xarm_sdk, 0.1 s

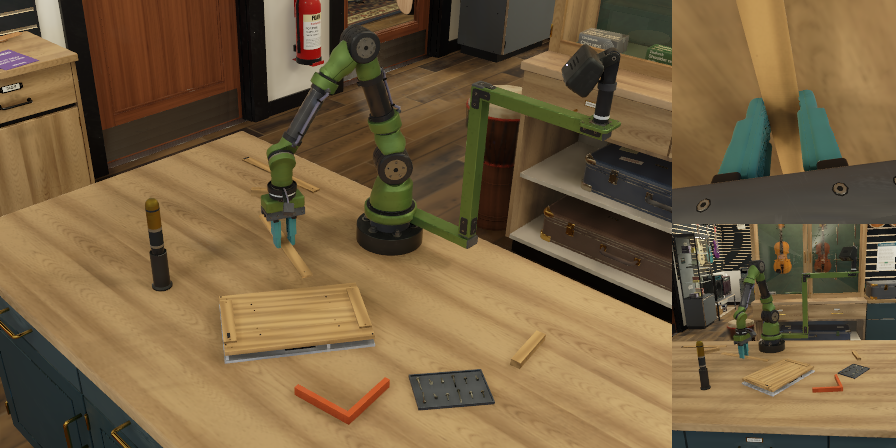R 258 -113 55, 0 0 -100, 93 -37 0, 26. Camera 1329 1145 1051, -61 -61 -50, -71 70 0
arm.set_servo_cartesian([257.5, -113.4, 55.3, -180.0, -0.3, 68.4])
arm.set_gripper_position(231)

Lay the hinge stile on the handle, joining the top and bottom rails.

arm.set_servo_cartesian([268.2, -92.7, 58.3, -180.0, -0.2, 77.9])
arm.set_gripper_position(5)
